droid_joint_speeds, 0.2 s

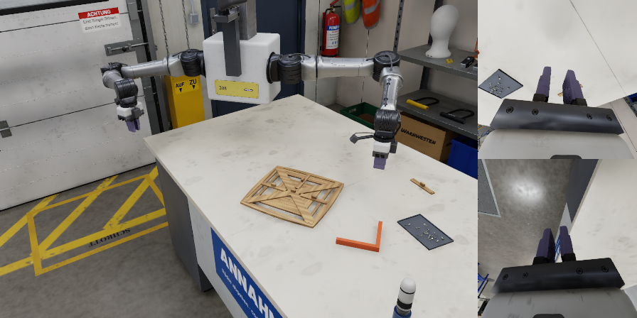R joints 74 71 -70 125 -92 96 -23, 409 -339 198, 0 0 -100, -97 25 0, 13. L joints 78 105 -94 104 90 -74 -93, 287 641 120, 0 -1 -100, -100 4 0, 24. Torso joints 271. Base. Camera 1607 679 896, -78 -36 -51, -38 92 -6

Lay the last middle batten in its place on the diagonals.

[-0.01, 0.00, 0.00, 0.00, -0.01, -0.01, 0.00, 0.86, -0.11, -0.01, -0.12, -0.63, 0.19, 0.21, -1.50, 0.75, 0.003, 0.000, 0.000, 0.00]
